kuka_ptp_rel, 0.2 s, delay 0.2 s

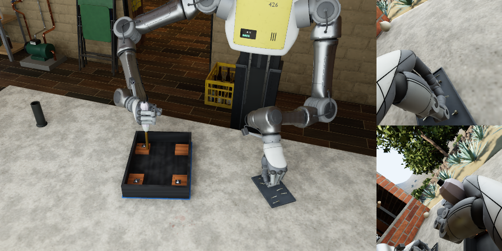R joints 23 70 -64 98 32 42 113, 560 -264 203, -8 100 2, 100 8 5, 0, tips 23 66 114, 22 44 69, 6 44 69, -11 40 64. L joints 22 13 -39 97 -11 -93 76, 613 144 30, 3 -4 -100, -84 -55 0, 0, tips 19 -45 122, 20 -56 123, 7 -48 71, -11 -45 62. Torso joints 756. Base. Camera 1455 127 863, -77 -25 -59, -32 95 0

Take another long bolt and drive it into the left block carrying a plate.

L: GRIP(0.6)
